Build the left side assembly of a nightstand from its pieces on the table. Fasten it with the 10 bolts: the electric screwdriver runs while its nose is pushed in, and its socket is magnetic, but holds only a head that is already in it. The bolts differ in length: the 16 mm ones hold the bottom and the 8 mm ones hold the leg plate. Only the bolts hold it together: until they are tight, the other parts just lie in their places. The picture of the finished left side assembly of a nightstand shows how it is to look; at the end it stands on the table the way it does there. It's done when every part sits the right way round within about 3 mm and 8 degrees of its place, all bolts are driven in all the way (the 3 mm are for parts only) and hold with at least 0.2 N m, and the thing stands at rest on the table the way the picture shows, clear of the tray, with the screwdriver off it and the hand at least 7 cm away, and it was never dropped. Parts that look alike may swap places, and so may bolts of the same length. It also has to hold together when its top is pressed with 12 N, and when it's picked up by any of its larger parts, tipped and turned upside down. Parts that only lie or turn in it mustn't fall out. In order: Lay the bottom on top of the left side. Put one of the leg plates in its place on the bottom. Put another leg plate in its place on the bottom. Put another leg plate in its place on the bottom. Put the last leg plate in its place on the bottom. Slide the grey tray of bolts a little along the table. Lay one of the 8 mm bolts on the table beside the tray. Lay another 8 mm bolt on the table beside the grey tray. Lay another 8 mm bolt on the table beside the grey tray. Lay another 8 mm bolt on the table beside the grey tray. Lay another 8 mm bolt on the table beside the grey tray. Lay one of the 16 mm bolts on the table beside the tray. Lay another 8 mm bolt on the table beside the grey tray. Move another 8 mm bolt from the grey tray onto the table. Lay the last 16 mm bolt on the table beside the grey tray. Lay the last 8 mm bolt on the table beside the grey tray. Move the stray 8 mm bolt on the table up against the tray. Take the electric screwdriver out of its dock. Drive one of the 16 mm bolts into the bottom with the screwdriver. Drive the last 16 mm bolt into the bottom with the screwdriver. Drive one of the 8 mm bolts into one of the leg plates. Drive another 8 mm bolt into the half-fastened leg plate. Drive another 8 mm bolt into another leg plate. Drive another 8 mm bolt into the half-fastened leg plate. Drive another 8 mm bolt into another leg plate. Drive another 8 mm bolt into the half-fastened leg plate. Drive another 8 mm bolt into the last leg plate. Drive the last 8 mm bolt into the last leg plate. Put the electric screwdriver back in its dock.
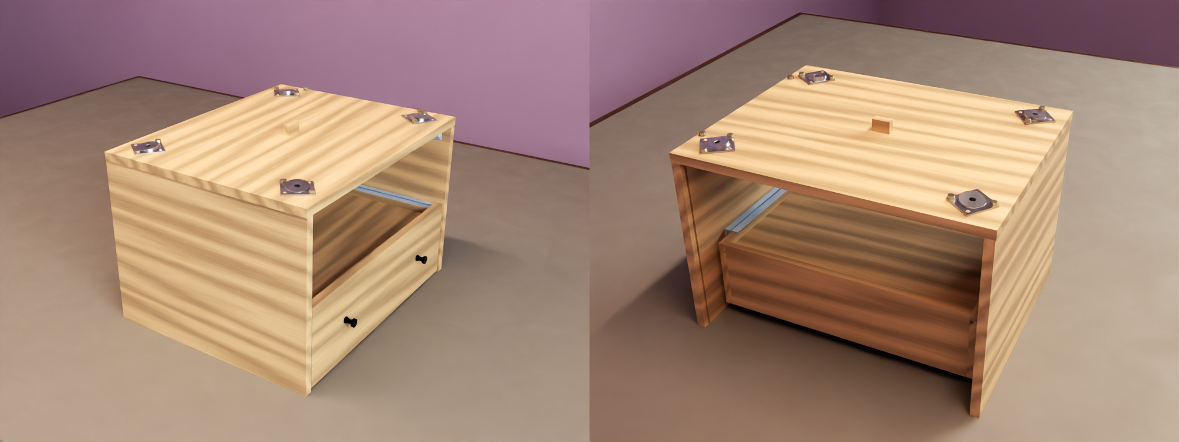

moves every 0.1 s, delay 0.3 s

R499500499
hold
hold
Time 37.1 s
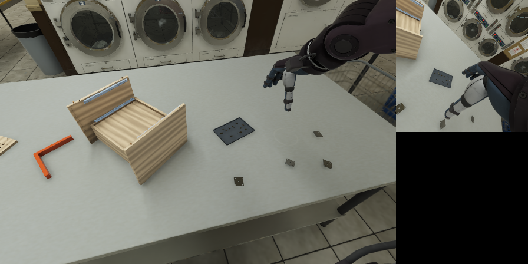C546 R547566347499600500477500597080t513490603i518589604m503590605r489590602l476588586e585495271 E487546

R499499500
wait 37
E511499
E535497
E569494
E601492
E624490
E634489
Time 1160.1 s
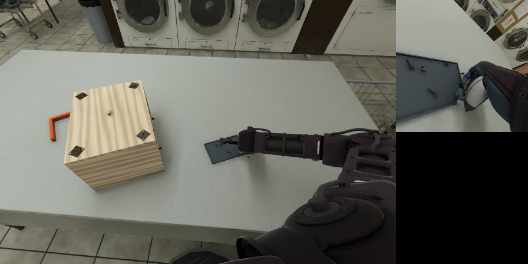C551 R542653354499600501538500592004t515527590i515552592m505536562r492534555l482533550e587579301 E474551

R499495497
R504494498i500499500
R509493499t500504498i500496498m500500499r500500499
R511494499t501507497i501493496m500500497r500500498l500500498
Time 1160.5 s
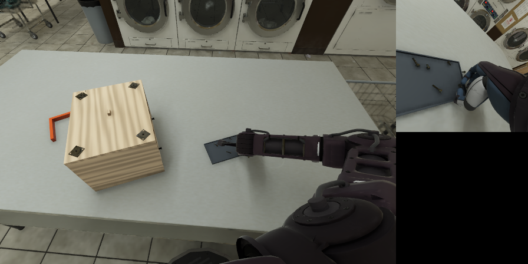C551 R540652352499600501538500592004t515527590i515552592m505536562r492534555l482533550e587580301 E474551

R507496500t501510495i502491495r500500497l501500498
Rt501507497i501494497m500500497
Rt499495503i499505503m500500502r500500502l500500501
Rr500500502
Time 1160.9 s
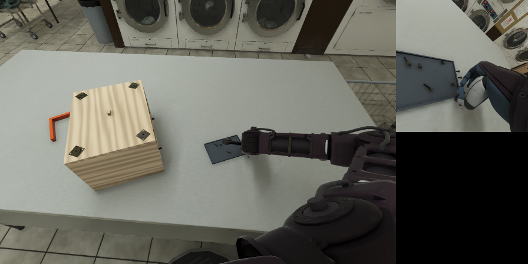C551 R544650352499600501538500592000t515532588i516547589m505536560r492534554l482533549e589576300 E474551

Ri499505503
Rm500500502r500500501l500500501
Rm500500501
hold
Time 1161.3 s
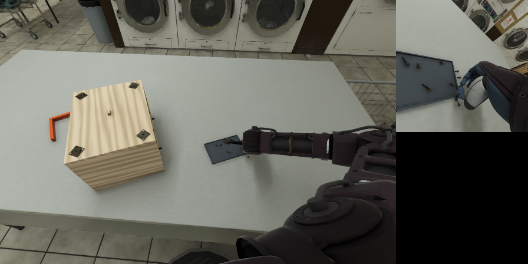C551 R545649352499600501538500592000t515530590i515549591m505536561r492534555l482533549e590576300 E474551

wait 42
R500500500500495501500
R501500501501487504500
R502499502502481506500
R502499502502479507500
R500502502501483505500
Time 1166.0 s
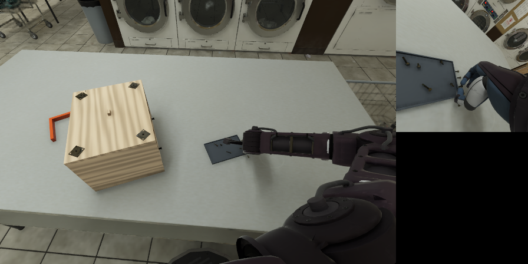C551 R545650352499600500536500593002t514528590i515550592m505536562r492534555l482533550e590575299 E474551

R498505501501491503500
R498505501
hold
R499501500500500500500
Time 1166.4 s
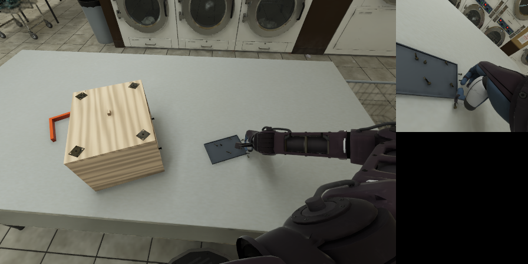C551 R545650353491600501510500600002t514528590i515550592m505536562r492534555l482533550e594569297 E474551

hold
hold
hold
hold
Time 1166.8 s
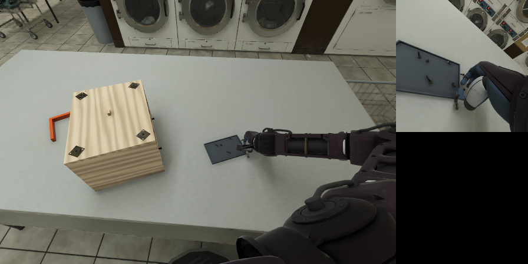C551 R545651354489599501507499600002t514528590i515550592m505536562r492534555l482533550e594570297 E474551

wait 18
R498499500500499500500
R496500500
R494501500500499500500
R493501500500498500500
R494501500
R496502499
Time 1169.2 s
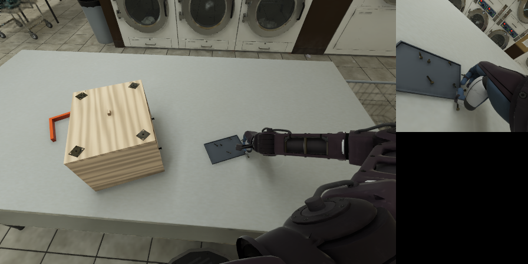C551 R544652354489599501506500600002t514528590i515550592m505536562r492534555l482533550e594570297 E474551

R498502499
R500502500
R500503500
R499503499
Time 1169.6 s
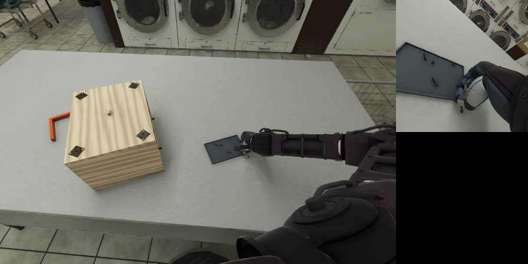C551 R542652354489599501504500600002t514528590i515550592m505536562r492534555l482533550e593572297 E474551

R499503499
R499503500
R499502500
R499499499
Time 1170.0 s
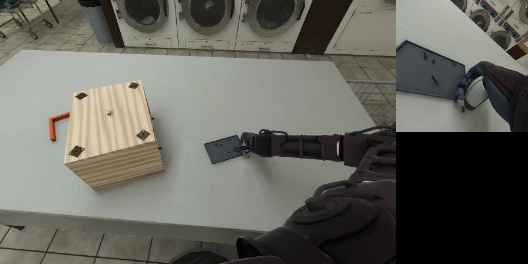C551 R542654354489599501505500600002t514528590i515550592m505536562r492534555l482533550e593573297 E474551

hold
hold
hold
hold
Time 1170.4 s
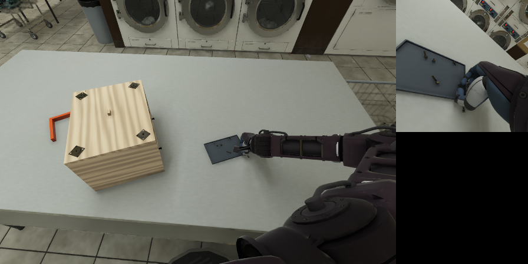C551 R542654354489599501505499600002t514528590i515550592m505536562r492534555l482533550e593573298 E474551

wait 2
R500500500
hold
R499501501t500505500i500495500
hold
Rt500505500i500495500
Rt500504500i500495500
R500500499t500503500
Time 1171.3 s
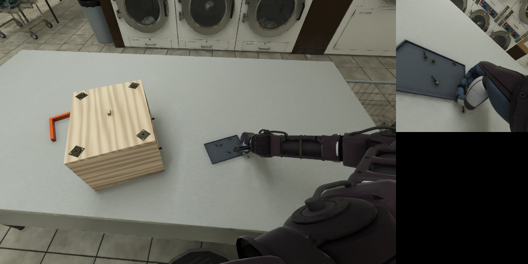C551 R542654354489599501505499600000t514531591i515548592m505536562r492534555l482533550e593573298 E474551

R500500499t500499499i500499499
Rt501502497i501497497m500500498r500500499l500500499
Rm500500497r500500497l500500498
Rt501503499
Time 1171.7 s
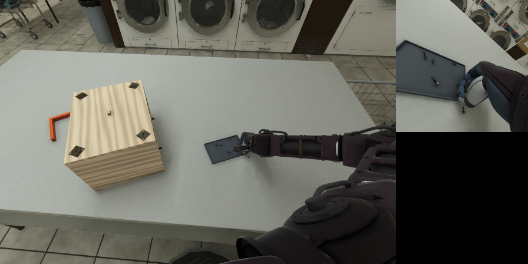C551 R542654354489599501504499600000t514534591i516545593m505536562r492534555l482533550e593573298 E474551

Rm500500497r500500498l501500498
Rr500500498l501501498
Rm500500497
Rr500501498l500501498
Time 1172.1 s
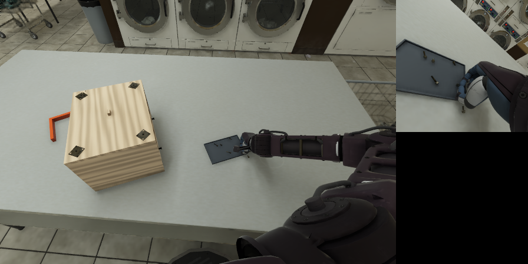C551 R542654354489599501505500600000t515533590i516544591m505536560r492534553l482533548e593573298 E474551

Rm500501498e501508493
hold
R500499499i500497499r500501499
R499495500
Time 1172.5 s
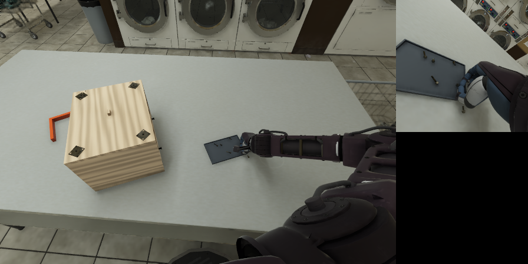C551 R542654354489599501504499600000t515533590i516544591m505536556r492534551l482534545e593573298 E474551

R500493500t500503498
R501493500t500504498
R503493499
R506493499
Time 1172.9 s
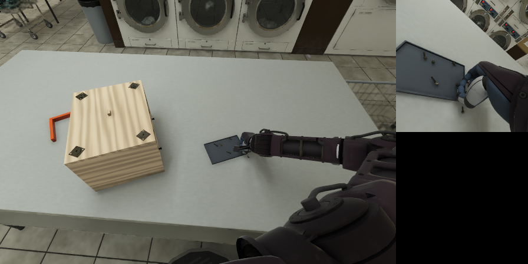C551 R542653354489599501504500600000t515533590i516544592m506537555r492535550l482534545e593575296 E474551

R506494499
R503497499
R500499499
hold
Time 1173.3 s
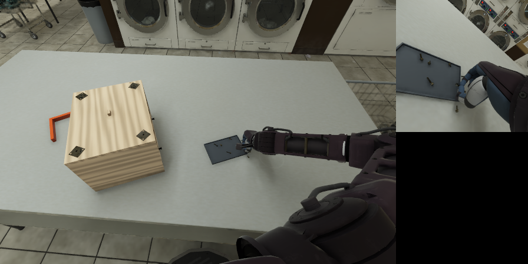C551 R544650354489599501505499600000t514534590i516544592m506537555r492535549l482534545e594572296 E474551

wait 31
R499499500500499500500
R499499499500496500500
R499500499500493500500i501497498
R499500498500491499500
R499500498500490499500
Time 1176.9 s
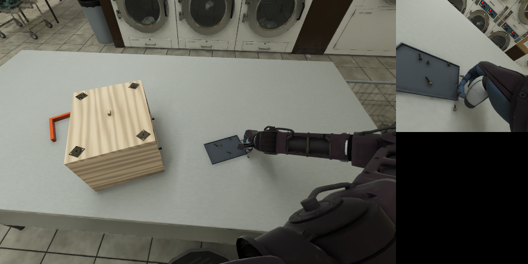C551 R544650354489599501504500600000t515534590i516544592m506537555r492535549l482534545e595571295 E474551

R499500498500490500500
R499499498500490500500
R499499498500491500500
R499500498500491500500
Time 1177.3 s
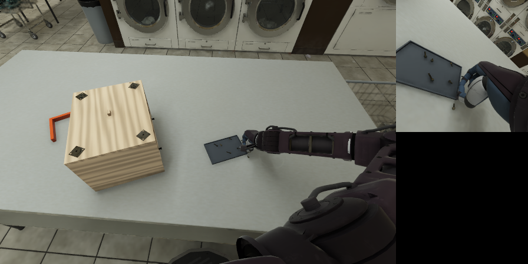C551 R544650353490599499492500600000t515535590i516543591m506537555r492535549l482534545e596569295 E474551

R499500499500490500500
R499499499500490500500
R499499498500490500500
R499500498500490500500
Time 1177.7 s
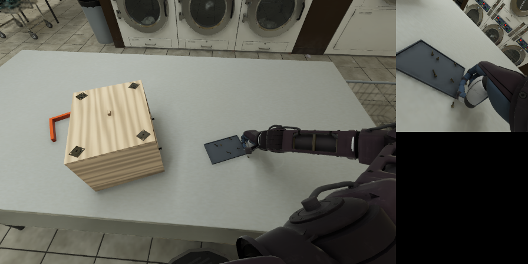C551 R544650353490599498478500598000t515535590i517543591m506537555r492535549l482534545e596567295 E474551

R499500498500490500500
R499499498500491500500
R499499498500491500500
R499500498500490500500
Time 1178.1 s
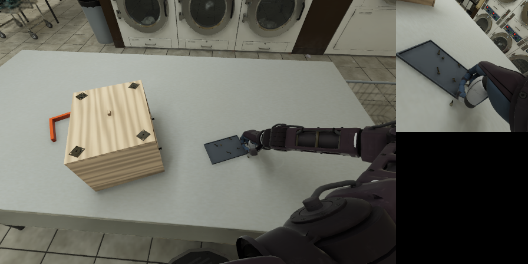C551 R544650352490599496464500593000t515535590i517543591m506537555r492535549l482534545e596566295 E474551

R498500498500490500500
R498499499500491500500
R498499498500490500500
R498499497500490500500
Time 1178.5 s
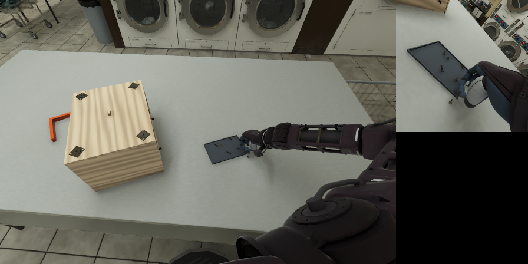C551 R544650351491599495451500587000t515535590i517543591m506537555r492535549l482534545e596564296 E474551

R499500497500490500500
R499500498500490500500
R498500498500490500500
R498500497500490499500
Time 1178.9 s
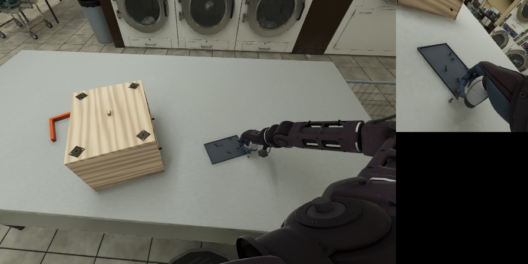C551 R544650351491599494439500580000t515535590i517543591m506537555r492535549l482534545e596563297 E474551

R497499497500490500500
R497499498500490500500
R497499498500490500500
R498500498500490500500
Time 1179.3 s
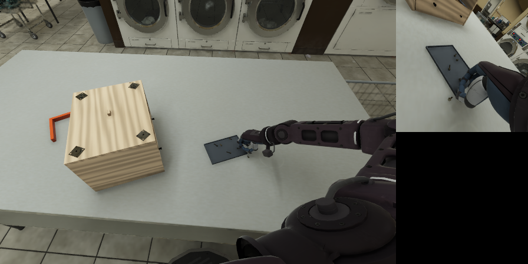C551 R544650350493599492429500570000t515535590i517543591m506537555r492535549l482534545e595563298 E474551

R499500498500490500500
R499499498500490500500
R498499498500491500500
R498499498500491500500
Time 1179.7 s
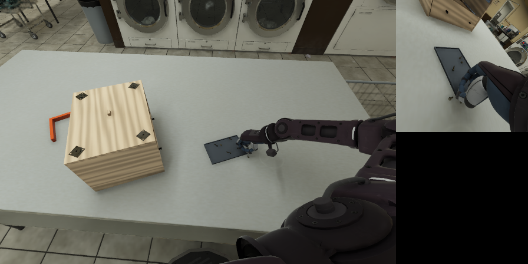C551 R543650349494599491419500559000t515535590i517543591m506537555r492535549l482534545e595565298 E474551

R498499498500490499500
R499500498500490499500
R499500499500491500500
R498500499500491500500
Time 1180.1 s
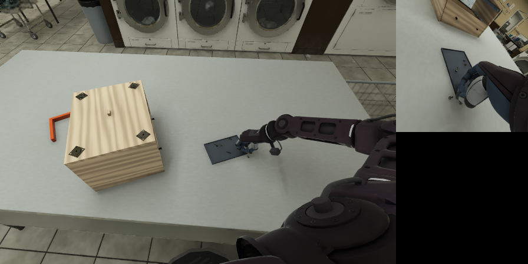C551 R543650348495599491412500547000t515535590i517543591m506537555r492535549l482534545e594566299 E474551

R498500498500490500500
R499499498500490500500
R498499498500490500500
R498500498500490500500
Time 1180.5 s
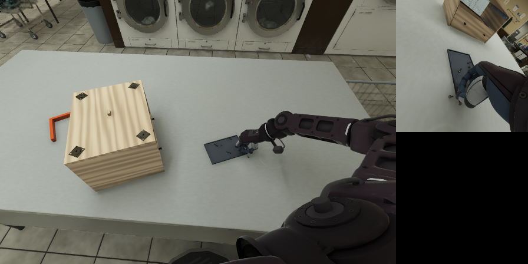C551 R543650348497599490406500534000t515535590i517543591m506537555r492535549l482534545e593568299 E474551

R498500498500490500500
R499499498500491500500
R498499498500491500500
R498500498500490499500
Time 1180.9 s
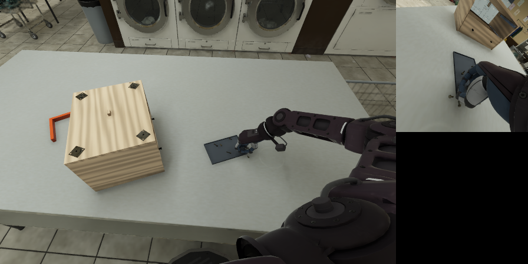C551 R543650347498599489402500520000t515535590i517543591m506537555r492535549l482534545e591570301 E474551

R499500499500490499500
R499500499500490500500
R499500498500490500500
R499499498500491500500
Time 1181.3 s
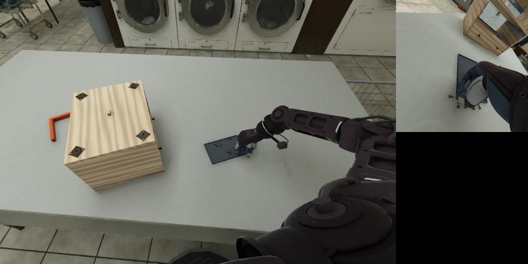C551 R542650346500599489400500506000t515535590i517543591m506537555r492535549l482534545e589572302 E474551

R498499498500491500500
R498500498500490500500
R498500498500490499500
R499500498500491499500
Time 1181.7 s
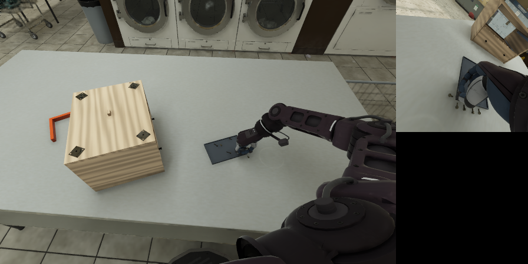C551 R543650346501599489400500492000t515535590i517543591m506537555r492535549l482534545e587574303 E474551

R499501498500492500500
R499503498500493500500
R499505499
R499508499
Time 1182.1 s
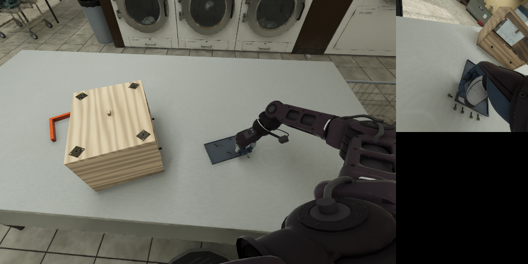C551 R542650345503599490402501478000t515535590i517543591m506537555r492535549l482534545e585575305 E474551

R499509499e496503503
R499508499
R500504500
hold
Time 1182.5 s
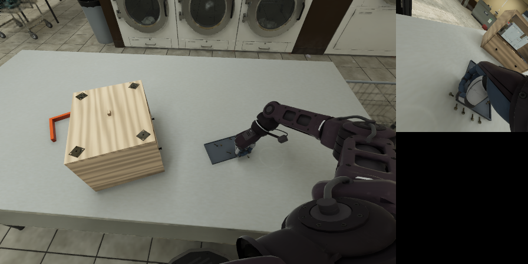C551 R542653345503599490404500472000t515535590i517543591m506537555r492535549l482534545e583577306 E474551

hold
hold
hold
hold
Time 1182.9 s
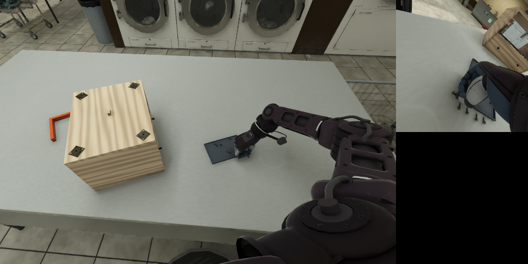C551 R542654345503599490404500472000t515535590i517543591m506537555r492535549l482534545e582577307 E474551

Rt500502499m500500501
Rt500499500i500500499m500499503r500500502l500500501
Rt500497500i499504500m500499506r500499504l500500503
Rt500496501i499505501m500500506r500499503
Rt499496501i499505501l500500502
Ri499505501r500500502l500500501
Ri499504501l500500501
Rr500500502l500499502
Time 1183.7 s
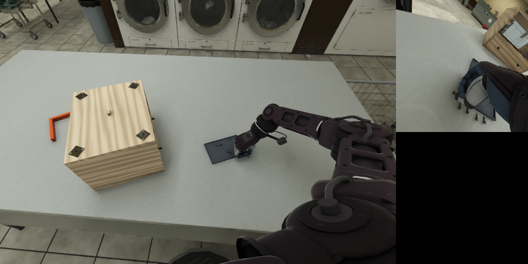C551 R542655345503599490404500472000t515532590i516546591m506537562r492534553l482534548e582577307 E474551

hold
Ri499502501
Ri498502502
hold
R498500501500500500500
Ri499502501
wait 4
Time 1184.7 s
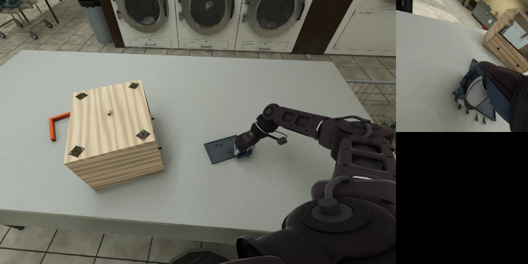C551 R542654345503599490404500471000t514530590i515549592m506537563r492534555l482533550e582577307 E474551

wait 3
Ri499502500
hold
R498498501
R498492500
R498490502500505499500t500498500i498504501
R497491506501513499500i499501500
R496494509501521499500t500497500i500501499
R496496511502527499500i500500499
R496498512502530499500
